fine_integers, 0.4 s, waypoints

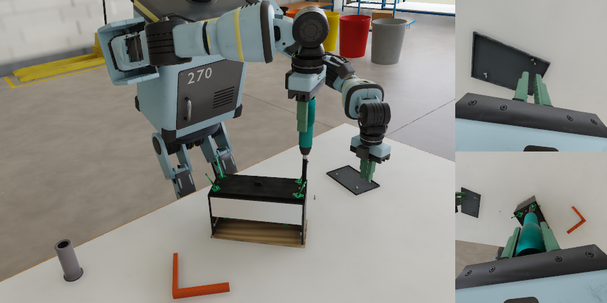R 602 -92 349, -2 -1 -100, 42 -91 0, 36. L 553 246 39, 0 -2 -100, 100 -4 0, 12. Base. Camera 1143 -685 716, -72 50 -48, 60 80 -7
60151,-9211,34932,30663,6664,-270,3640,55285,24636,3867,22577,21584,-261,1234,0,0,0

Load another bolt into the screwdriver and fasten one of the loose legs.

60210,-9147,35057,30663,6665,-275,0,55554,24967,3308,21705,22729,-20,1234,-3,8,1
